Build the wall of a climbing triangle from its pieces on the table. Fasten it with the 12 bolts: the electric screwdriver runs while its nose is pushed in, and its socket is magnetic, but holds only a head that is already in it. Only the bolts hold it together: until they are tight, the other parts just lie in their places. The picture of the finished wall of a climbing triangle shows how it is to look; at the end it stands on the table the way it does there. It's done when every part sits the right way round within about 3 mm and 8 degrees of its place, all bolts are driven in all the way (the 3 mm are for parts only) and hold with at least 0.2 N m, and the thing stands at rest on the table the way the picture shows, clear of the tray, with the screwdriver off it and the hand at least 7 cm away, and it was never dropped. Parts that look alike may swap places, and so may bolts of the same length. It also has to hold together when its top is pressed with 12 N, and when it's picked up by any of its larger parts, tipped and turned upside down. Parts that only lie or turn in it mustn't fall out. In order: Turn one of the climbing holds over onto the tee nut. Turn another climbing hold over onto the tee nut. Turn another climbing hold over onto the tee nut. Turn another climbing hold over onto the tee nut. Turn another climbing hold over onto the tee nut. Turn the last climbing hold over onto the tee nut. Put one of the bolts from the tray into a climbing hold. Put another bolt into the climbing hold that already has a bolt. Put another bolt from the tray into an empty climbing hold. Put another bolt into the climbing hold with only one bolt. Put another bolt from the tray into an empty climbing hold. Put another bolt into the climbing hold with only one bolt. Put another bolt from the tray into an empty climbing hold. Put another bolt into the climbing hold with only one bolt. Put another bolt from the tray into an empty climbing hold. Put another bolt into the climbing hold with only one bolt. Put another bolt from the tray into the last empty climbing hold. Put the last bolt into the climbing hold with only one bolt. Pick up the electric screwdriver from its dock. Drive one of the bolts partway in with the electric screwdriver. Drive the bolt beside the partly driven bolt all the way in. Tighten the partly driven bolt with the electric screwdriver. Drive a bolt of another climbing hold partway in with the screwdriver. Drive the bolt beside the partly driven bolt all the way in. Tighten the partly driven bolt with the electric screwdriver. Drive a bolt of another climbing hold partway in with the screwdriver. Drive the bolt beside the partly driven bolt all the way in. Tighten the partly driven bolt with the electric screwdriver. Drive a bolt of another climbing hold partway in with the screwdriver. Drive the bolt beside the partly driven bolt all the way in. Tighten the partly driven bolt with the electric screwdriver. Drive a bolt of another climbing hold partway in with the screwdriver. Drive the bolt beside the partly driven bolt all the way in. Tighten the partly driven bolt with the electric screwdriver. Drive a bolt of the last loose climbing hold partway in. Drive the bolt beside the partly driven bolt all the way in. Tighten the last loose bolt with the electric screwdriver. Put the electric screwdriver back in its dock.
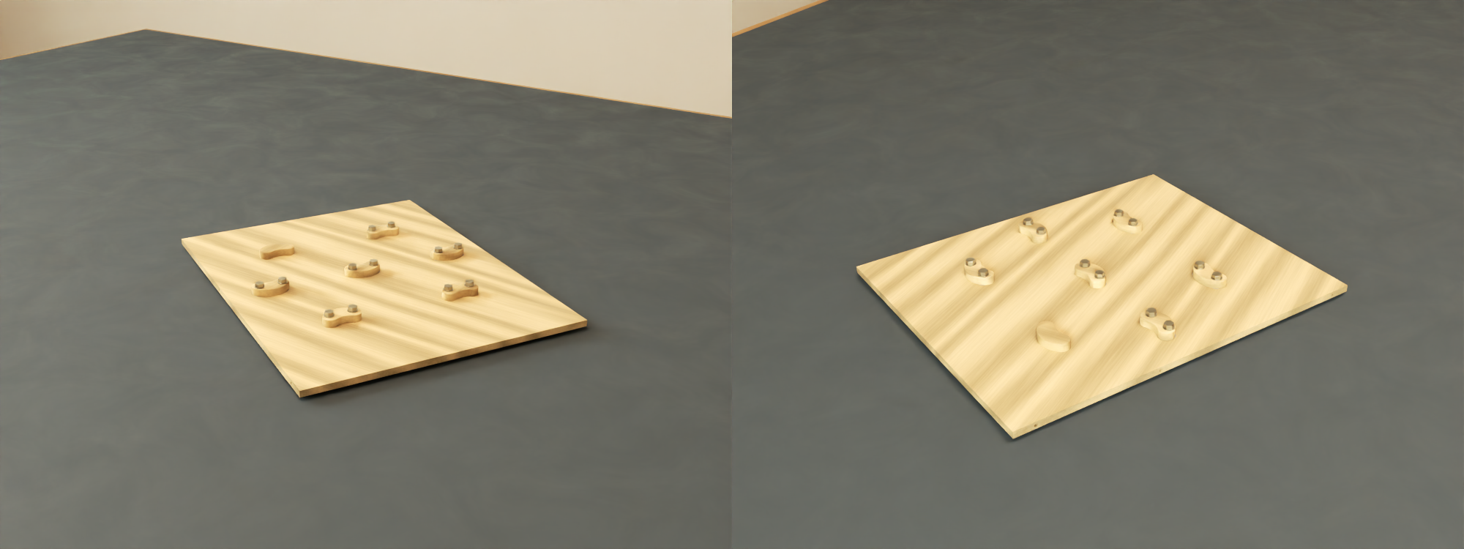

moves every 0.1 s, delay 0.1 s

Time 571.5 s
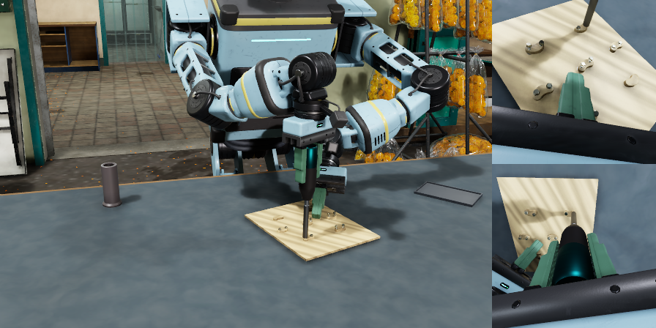C519 R532591494500600500428500431035e480563545 L541625519477556421404500528000e622562582

R500481505e489484491
R501481510e486485492
R500482514e483485492
R500487517e484490494
R501495519e487497497
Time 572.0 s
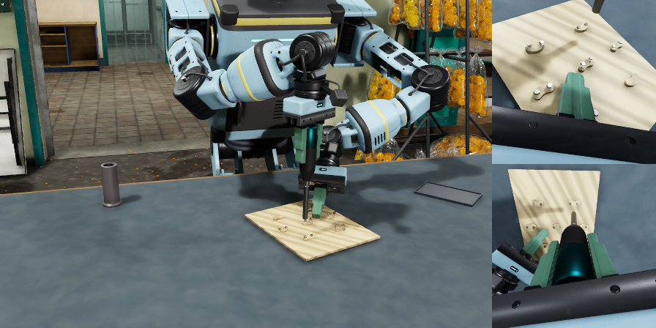C519 R532582499499600500428500431035e475557541 L541625519477556421404500528000e622562582

R501504519e488502499 L501507501
R501510517e487504500
R501512514e489504500
R500510510
R500506505e494500500 L501506501
